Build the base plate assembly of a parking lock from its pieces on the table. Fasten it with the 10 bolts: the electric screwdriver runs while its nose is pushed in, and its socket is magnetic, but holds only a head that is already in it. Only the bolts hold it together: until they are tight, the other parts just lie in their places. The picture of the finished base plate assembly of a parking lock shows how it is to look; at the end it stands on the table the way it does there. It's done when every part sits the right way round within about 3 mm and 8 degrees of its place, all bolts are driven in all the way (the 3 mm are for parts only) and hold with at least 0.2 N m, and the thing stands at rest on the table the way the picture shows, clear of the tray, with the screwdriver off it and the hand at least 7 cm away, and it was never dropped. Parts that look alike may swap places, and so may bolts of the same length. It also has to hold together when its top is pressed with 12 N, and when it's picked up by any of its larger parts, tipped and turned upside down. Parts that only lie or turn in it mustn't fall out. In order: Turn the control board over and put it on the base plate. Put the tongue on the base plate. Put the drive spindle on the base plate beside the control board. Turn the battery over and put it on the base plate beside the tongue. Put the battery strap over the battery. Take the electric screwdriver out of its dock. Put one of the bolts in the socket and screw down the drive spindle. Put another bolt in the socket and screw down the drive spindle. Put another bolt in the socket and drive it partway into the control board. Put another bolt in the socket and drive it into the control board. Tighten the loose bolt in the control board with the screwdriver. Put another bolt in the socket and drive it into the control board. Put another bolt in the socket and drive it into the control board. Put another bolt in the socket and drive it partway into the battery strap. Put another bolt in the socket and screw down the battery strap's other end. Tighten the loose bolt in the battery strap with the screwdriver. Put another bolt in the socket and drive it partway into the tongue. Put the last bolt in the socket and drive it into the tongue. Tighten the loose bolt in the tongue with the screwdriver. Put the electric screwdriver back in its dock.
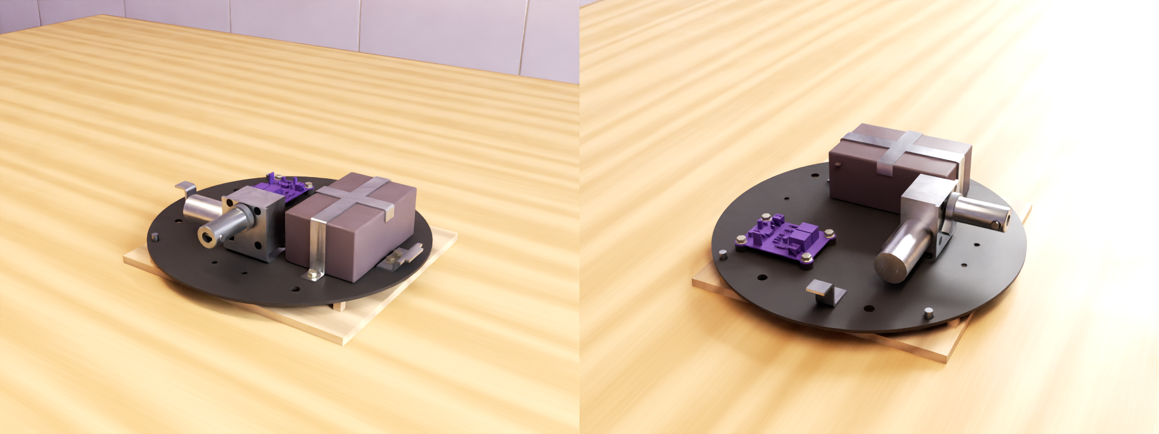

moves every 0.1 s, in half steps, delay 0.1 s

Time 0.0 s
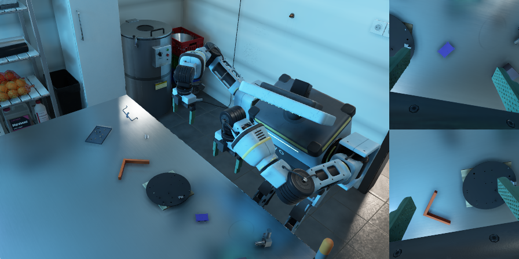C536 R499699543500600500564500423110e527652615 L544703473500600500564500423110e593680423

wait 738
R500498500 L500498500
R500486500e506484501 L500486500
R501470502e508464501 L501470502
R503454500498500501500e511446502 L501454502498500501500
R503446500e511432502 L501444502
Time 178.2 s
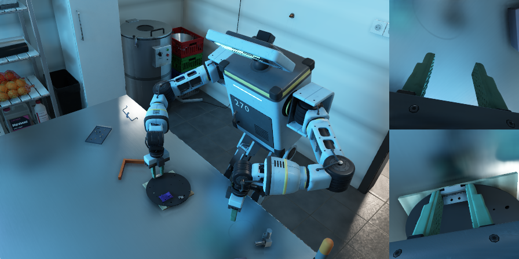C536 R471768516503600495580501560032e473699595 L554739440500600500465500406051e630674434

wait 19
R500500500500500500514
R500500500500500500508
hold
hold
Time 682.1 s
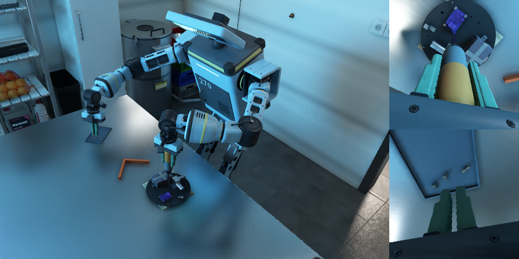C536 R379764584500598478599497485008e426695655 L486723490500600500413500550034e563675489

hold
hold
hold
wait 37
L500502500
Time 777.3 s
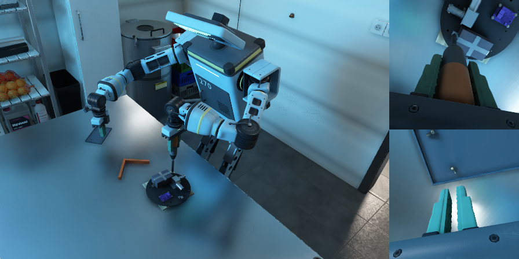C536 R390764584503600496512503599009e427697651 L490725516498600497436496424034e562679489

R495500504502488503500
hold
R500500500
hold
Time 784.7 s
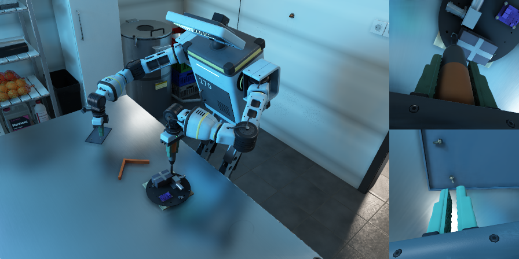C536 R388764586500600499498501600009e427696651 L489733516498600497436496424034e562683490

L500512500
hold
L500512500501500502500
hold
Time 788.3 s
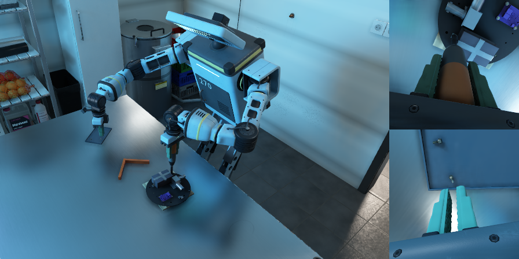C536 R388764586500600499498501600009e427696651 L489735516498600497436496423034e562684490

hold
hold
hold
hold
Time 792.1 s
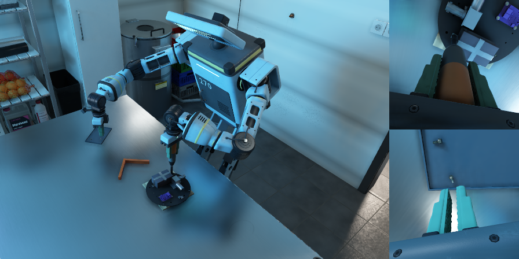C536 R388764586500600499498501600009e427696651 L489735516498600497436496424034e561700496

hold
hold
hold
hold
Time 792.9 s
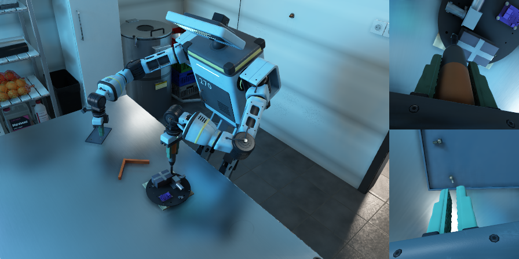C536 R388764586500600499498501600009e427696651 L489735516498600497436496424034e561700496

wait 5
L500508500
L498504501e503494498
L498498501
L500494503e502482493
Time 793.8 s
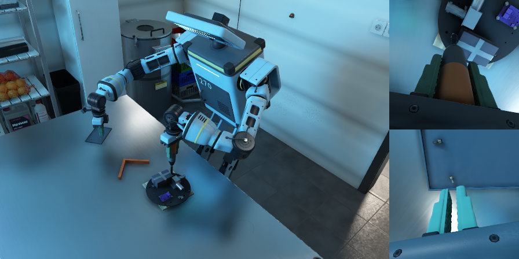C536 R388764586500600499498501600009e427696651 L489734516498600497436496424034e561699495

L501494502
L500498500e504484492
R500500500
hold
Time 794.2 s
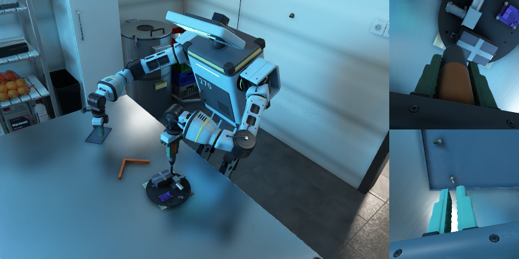C536 R388764585500600499498501600009e427696651 L489734516498600497436496424034e561696494

hold
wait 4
L498502501
L498508501
L498514501
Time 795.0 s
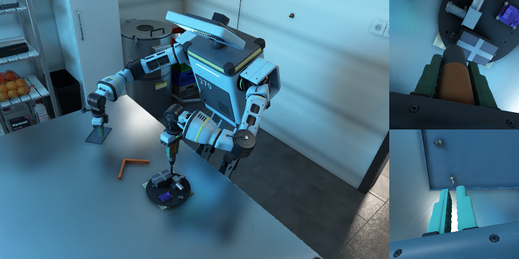C536 R388764585500600499498501600009e427696651 L489734516498600497436496424034e561695494

hold
L500510500
hold
hold
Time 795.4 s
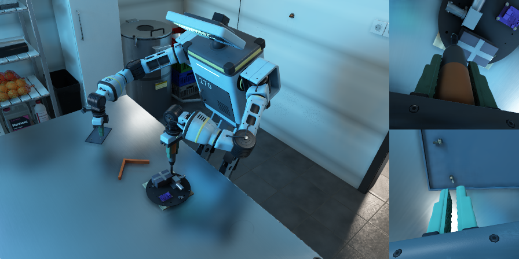C536 R388764585500600499498501600009e427696651 L489735516498600497436496423034e561696494

L498510501
hold
L500510500
L500512500
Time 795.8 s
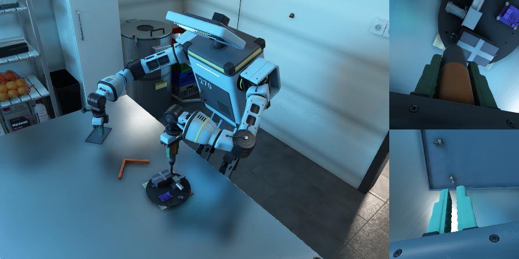C536 R388764586500600499498501600009e427696651 L489735516498600497436496423034e561696494

hold
hold
L498510501
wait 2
L500512500
hold
L500510500
hold
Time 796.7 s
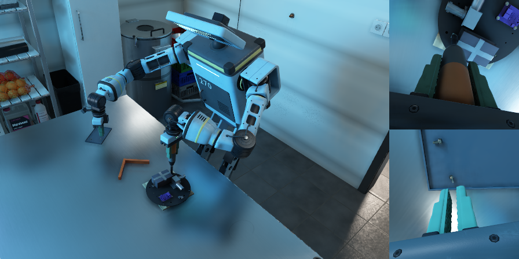C536 R388764586500600499498501600009e427696651 L489735516498600497436496424034e561696494

hold
hold
L500512500
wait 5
Le498550521
hold
hold
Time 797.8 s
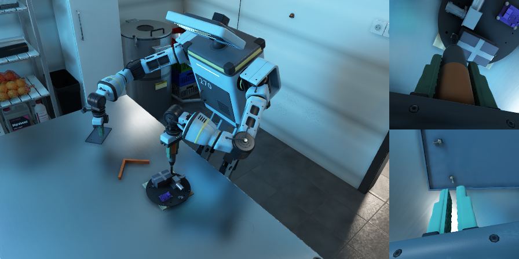C536 R388765586500600499498501600009e427696651 L489735516498600497436496424034e561699496

hold
hold
hold
hold
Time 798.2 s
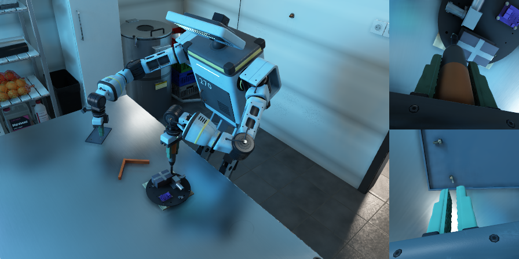C536 R388764586500600499498501600009e427696651 L489735516498600497436496424034e561701497

hold
hold
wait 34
L498510501
L500506500e505494496
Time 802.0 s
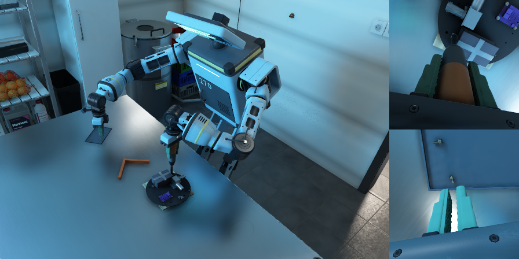C536 R388764586500600499498501600009e427696651 L489735516498600497436496424034e561701497

L500498500e504484492
L500488500
L501476502e502472489
L501456502e498454484
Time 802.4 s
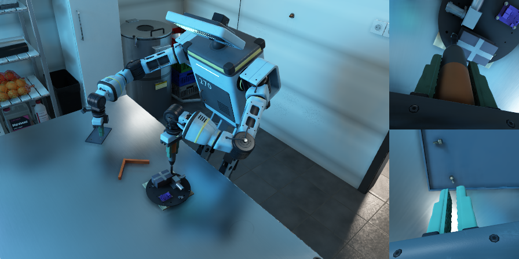C536 R388765585500600499498501600009e427696651 L489734516498600497436496424034e561699496

L499444498500508500500e492446483
L491450494500520500500e489446486
Re499492498 L477462482502540499500e484436489
L463480471500562497500e478444497
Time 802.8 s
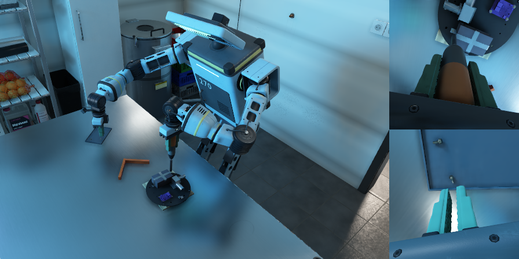C536 R388764585500600499498501600009e427696651 L487723516498600498428497431034e560689492

L452492463502580496500
L448498461504588495500
L446496458502590496500
L447500460503592498500e455470517
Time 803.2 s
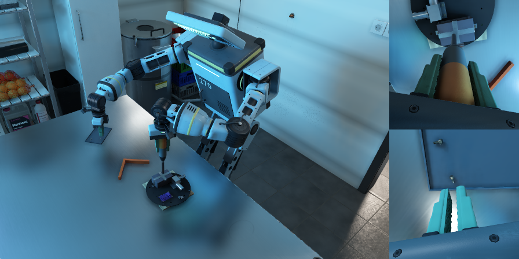C536 R387764585500600499498501600009e427695651 L477721507501600501401501484034e553680493

L451502462504586499500e459464516
L459506466503574500500
L469510476501554502500
L483512488500528500500
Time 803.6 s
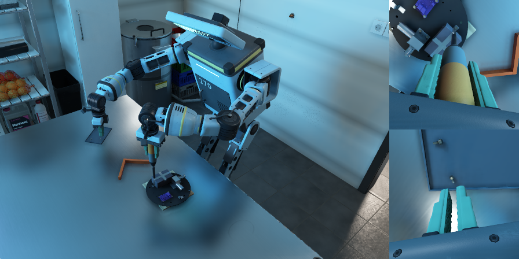C536 R387764585500600499498501600009e427695651 L467723500503600503409501542034e543675497

L492510496500512500500
hold
hold
hold
hold
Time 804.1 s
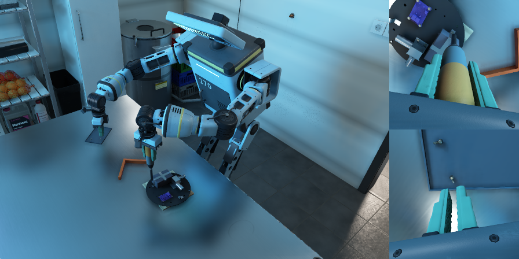C536 R387764585500600499498501600009e427695651 L465725499503600502413501550034e541675499

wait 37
L500502500
L500508500
L503516500
L504526502
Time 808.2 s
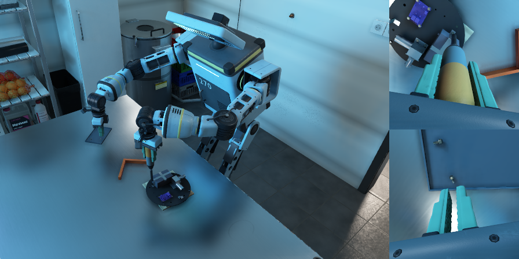C536 R388764585500600499498501600009e427695651 L465726499503600503413501550034e541676499

L506528501
L503522500
L503514500
L501508502
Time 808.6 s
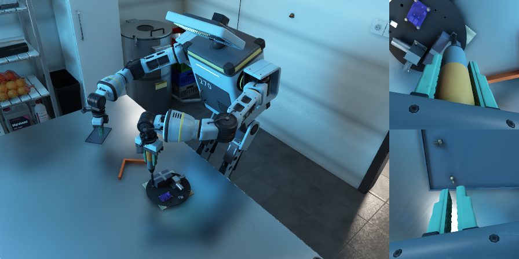C536 R388764585500600499498501600009e427695651 L466732499503600502413501550034e542679499

L501502502
hold
L500498500
hold
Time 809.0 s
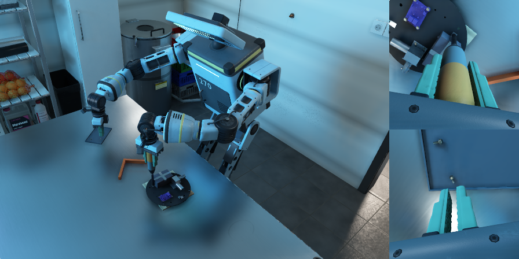C536 R388764585500600499498501600009e427695651 L466733499503600502413501550034e542680499

hold
hold
hold
L500500500
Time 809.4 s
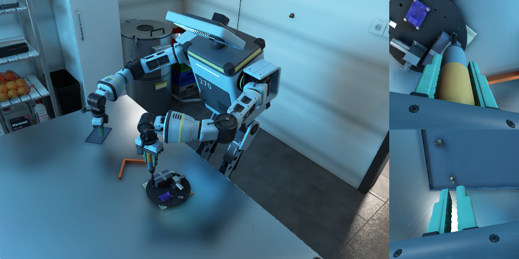C536 R388765585500600499498501600009e427695651 L466733499503600503413501550034e542680499

L500506500
L501510502
L501514502
hold
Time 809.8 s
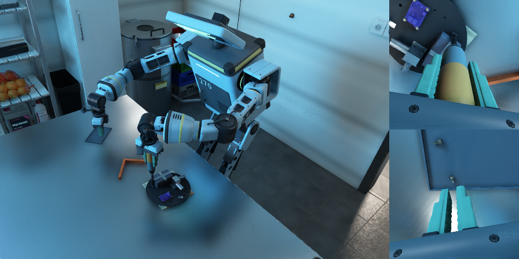C536 R388764585500600499498501600009e427695651 L466733499503600502413501550034e542680499

L500512500
L500512500
hold
L501512502
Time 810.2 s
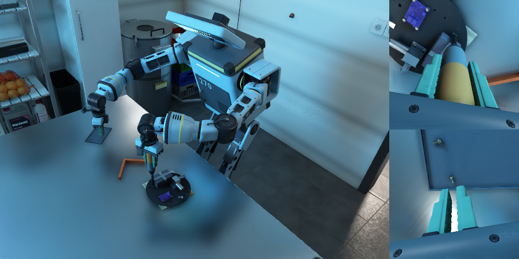C536 R388765586500600499498501600009e427695651 L466734499503600502413501550034e542681499

L503514500
hold
hold
hold
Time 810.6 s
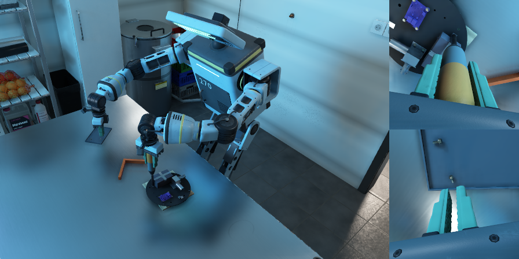C536 R388764586500600499498501600009e427695651 L466734499503600502413501550034e542681499

hold
hold
hold
hold
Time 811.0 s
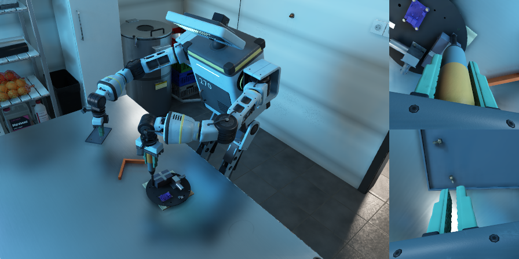C536 R388764586500600499498501600009e427695651 L466735499503600502413501550034e542681499

hold
L500512500
L500514500
hold
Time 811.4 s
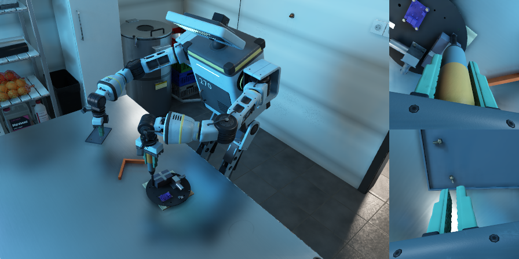C536 R388764586500600499498501600009e427695651 L466735499503600502413501550034e542681499

hold
hold
hold
hold
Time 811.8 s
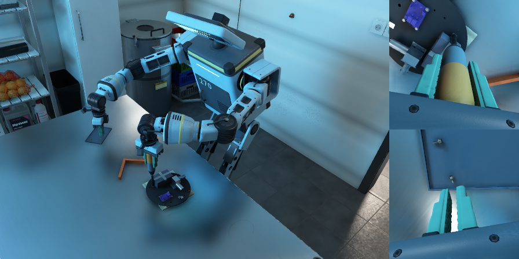C536 R388764586500600499498501600009e427695651 L466735499503600502413501550034e542681499

hold
hold
hold
hold
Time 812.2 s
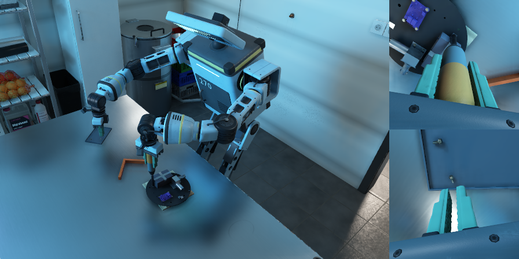C536 R388764586500600499498501600009e427695651 L466735499503600502413502550034e542681499

hold
L503514500
hold
hold
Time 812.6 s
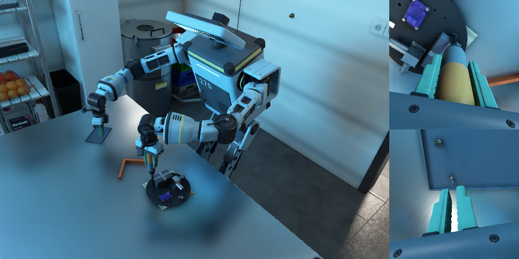C536 R388764586500600499498501600009e427695651 L466735499503600502413501550034e542681499

hold
hold
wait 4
Le492596533
hold
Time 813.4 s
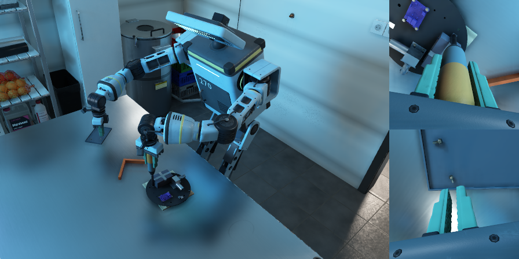C536 R388764586500600499498501600009e427695651 L466735499503600502414501550034e542681499

hold
hold
hold
hold
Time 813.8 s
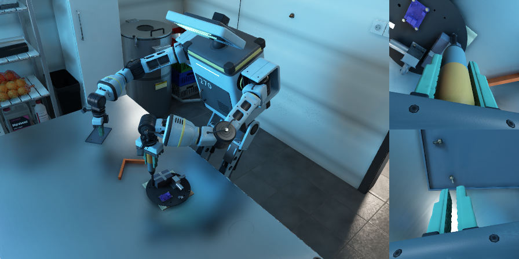C536 R388764586500600499498501600009e427695650 L466735499503600502413501550034e541692503

L500514500
hold
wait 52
R499502498
R493512498501494502500
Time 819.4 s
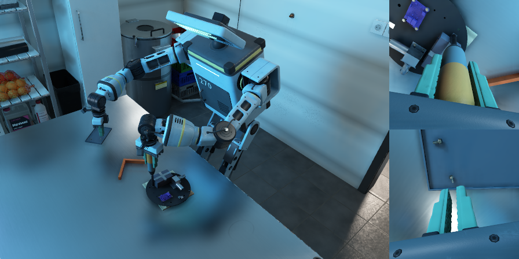C536 R388764586500600499498501600009e427695650 L466735499503600502413501550034e541692503

R488522497503490500500
R486530498502488499500
R486532495500488500500
R490526497
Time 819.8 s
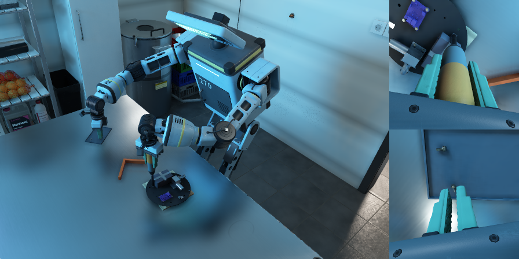C536 R385769585500600500491500600009e429696647 L466735499503600502413501550034e541692503

R496514498
R497506500
hold
R500502500
R500502500500500500497
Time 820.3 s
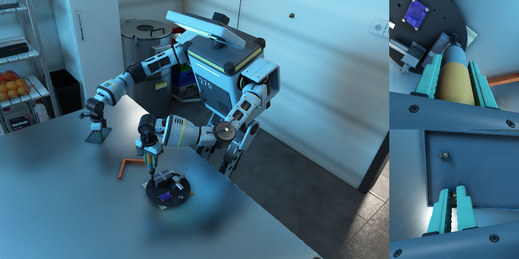C536 R384772585500600500489500599009e430698644 L466735499503600502413501550034e541692503

hold
hold
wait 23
R499496498
R497490500
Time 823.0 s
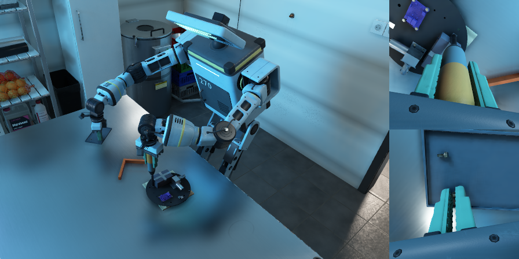C536 R384772585500600500489500599006e430698644 L466735499503600502413501550034e541692503

R488488501
R481492504
R482500503
R488510501
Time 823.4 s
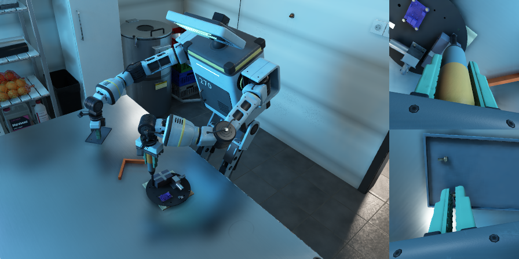C536 R382770586500600500489500599006e429697644 L466735499503600502413501550034e541692503

R494512499
R497510500500500500503
R500506500
hold
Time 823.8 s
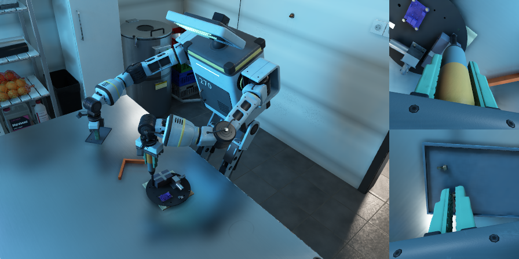C536 R381771586500600500489500599006e430697642 L466735499503600502413501550034e541692503

R497498500
R499490498
R504480499
R511472502
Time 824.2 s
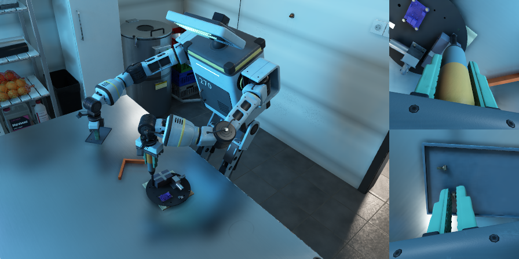C536 R381771586500600500489500599009e430697642 L466735499503600502413501550034e541692503

R514472502
R513478500
R509488498
hold
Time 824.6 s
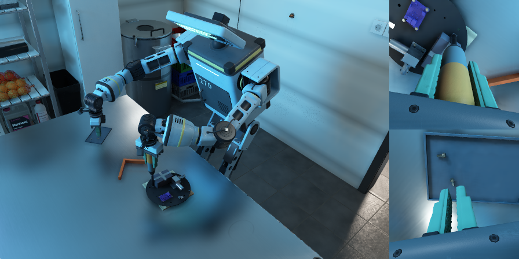C536 R384765586499600500489500599009e428695648 L466735499503600502413501550034e541692503

hold
hold
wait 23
R500506500
R499512498502498499500
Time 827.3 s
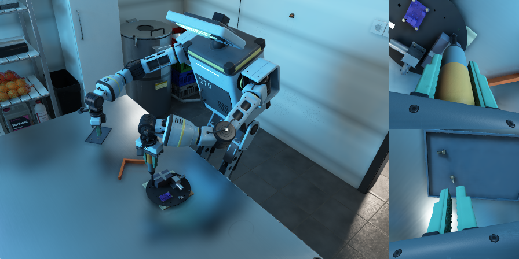C536 R384765586500600500489500599009e428695648 L466735499503600502413501550034e541692503

R499522498
R498530497500498500500
R497532500
R499524498
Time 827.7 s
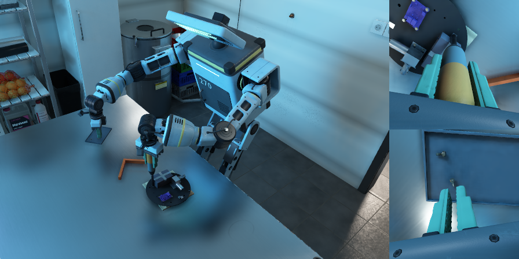C536 R384769586500600500488500599009e429697646 L466735499503600502413501550034e541692503

R500516500
R500510500
R500506500
hold
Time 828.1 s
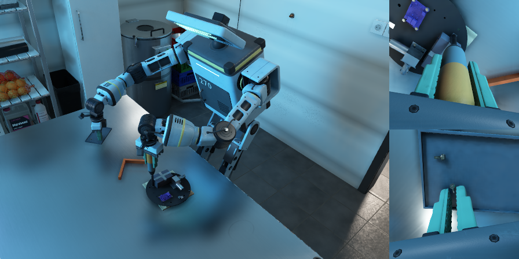C536 R384773586500600500488500599009e430698645 L466735499503600502413501550034e541692503

R500504500500500500497
hold
hold
R500504500502500499497
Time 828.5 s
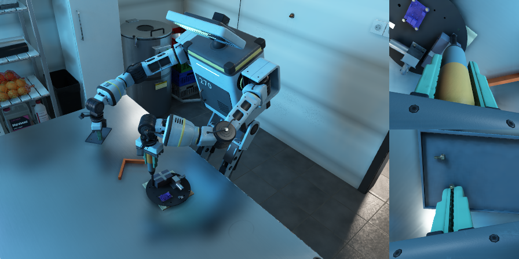C536 R384773586500600500488500599003e430698645 L466735499503600502413501550034e541692503

hold
R499504498500500500500
R499504498500500500504
hold
